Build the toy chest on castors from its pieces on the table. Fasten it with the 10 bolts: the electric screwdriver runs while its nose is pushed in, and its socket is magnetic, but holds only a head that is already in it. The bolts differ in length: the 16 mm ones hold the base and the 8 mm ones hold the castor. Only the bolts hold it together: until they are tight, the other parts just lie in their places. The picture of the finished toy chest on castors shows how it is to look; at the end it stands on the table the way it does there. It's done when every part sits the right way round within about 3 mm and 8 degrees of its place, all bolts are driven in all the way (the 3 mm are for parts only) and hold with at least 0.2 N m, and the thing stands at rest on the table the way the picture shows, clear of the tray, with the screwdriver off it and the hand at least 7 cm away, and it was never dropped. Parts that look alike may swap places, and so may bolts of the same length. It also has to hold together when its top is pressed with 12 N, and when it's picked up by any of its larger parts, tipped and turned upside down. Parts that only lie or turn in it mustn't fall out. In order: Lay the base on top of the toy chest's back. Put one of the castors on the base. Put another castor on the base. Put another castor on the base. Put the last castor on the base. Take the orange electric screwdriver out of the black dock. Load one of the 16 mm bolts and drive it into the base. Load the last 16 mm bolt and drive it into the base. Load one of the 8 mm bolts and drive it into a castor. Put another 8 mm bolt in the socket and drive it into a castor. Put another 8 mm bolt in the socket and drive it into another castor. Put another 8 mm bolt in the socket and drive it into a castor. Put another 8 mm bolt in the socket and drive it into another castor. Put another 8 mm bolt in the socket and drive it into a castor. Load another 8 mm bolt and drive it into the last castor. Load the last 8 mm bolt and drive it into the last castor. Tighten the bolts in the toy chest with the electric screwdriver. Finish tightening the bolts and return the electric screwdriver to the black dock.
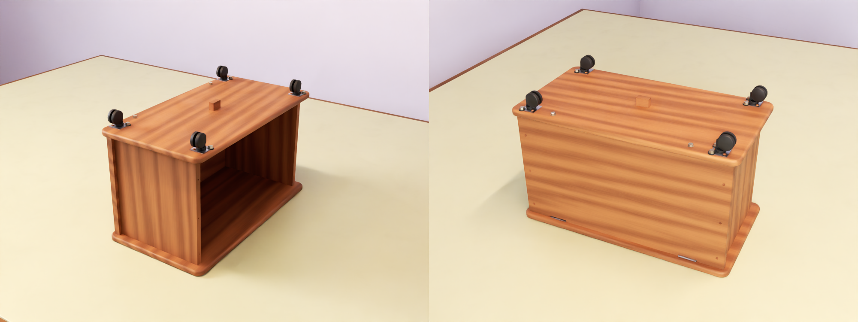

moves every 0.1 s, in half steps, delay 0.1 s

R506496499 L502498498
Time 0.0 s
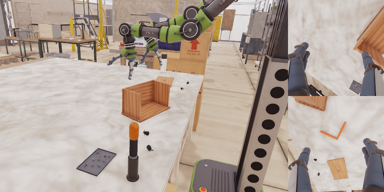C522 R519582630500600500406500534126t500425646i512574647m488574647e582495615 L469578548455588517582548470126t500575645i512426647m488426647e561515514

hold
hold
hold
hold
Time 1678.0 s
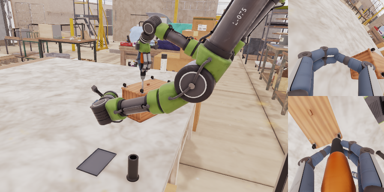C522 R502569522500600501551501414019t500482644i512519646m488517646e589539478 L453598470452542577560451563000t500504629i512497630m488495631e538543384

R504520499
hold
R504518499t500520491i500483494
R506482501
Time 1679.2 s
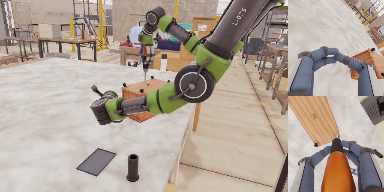C522 R506559522499600501551501414019t500482644i512520647m488517646e589539478 L453598470452542577560451563000t500504629i512497630m488495631e538543384

R502530492
R499522494
R499512496
hold
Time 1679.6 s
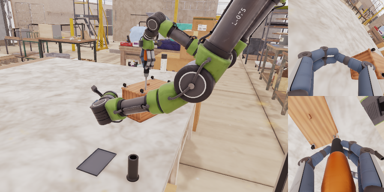C522 R507565520500600501551501414019t500482644i512520647m488517646e591540476 L453599470452542577560451564000t500504629i512497630m488495631e538543384

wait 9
R502498498
hold
hold
hold
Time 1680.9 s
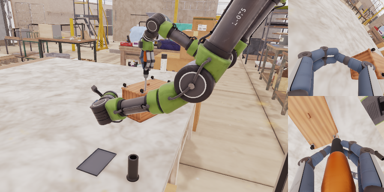C522 R506566520500600501551501414019t500482644i512520647m488517646e591541476 L453599470452542577560451564000t500504629i512497630m488495631e538543384

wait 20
R500496498
R496498497
R496502497
R498506498
R502508498
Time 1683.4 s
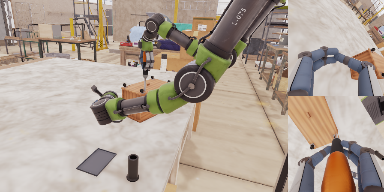C522 R505566520500600501551501414019t500482644i512520647m488517646e591540476 L453599470452542577560451564000t500504629i512497630m488495631e538543384

R502508498
R504510501
R504516499
R504522499
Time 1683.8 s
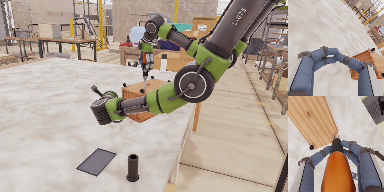C522 R505568520499600501551501414019t500482644i512520647m488517646e591541476 L453598470452542577560451564000t500504629i512497630m488495631e538543384

R502526500
R502524500
hold
R502522500
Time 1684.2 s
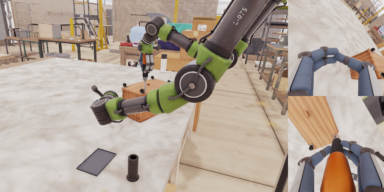C522 R505569520499600501552501414019t500482644i512520646m488518646e592541476 L453598470452542577560451563000t500504629i512497630m488495631e538543384

hold
R504492501
R506440501
R504408501
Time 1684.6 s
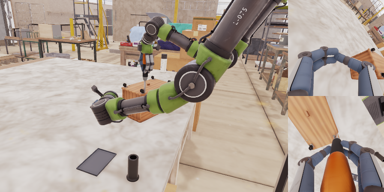C522 R505569520500600501552501415019t500482644i512520646m488518646e591540476 L453598470452542577560451563000t500504629i512497630m488495631e538543384

R501404496
R500434492
R502464492
hold
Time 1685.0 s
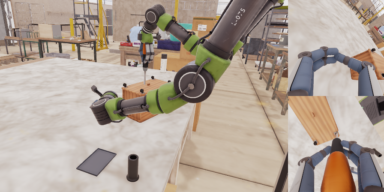C522 R505555520499600501551501414019t500482644i512520647m488517646e588538477 L453599470452542577560451564000t500504629i512497630m488495631e538543384

hold
hold
hold
hold
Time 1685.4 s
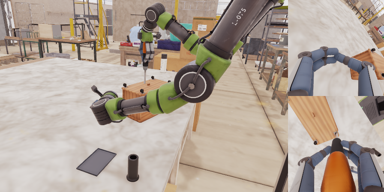C522 R505555519500600501551501414019t500482644i512520647m488517646e587538477 L453599470452542577560451564000t500504629i512497630m488495631e538543384

hold
hold
hold
hold
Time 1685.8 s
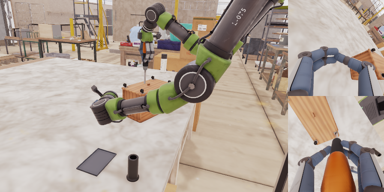C522 R505555519500600501551501414019t500482644i512520647m488517646e587538477 L453598470452542577560451564000t500504629i512497630m488495631e538543384

hold
hold
hold
hold
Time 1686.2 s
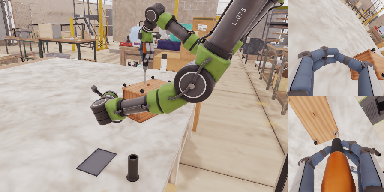C522 R505555519500600501551501414019t500482644i512520647m488517646e587538477 L453599470452542577560451564000t500504629i512497630m488495631e538543384

hold
hold
hold
hold
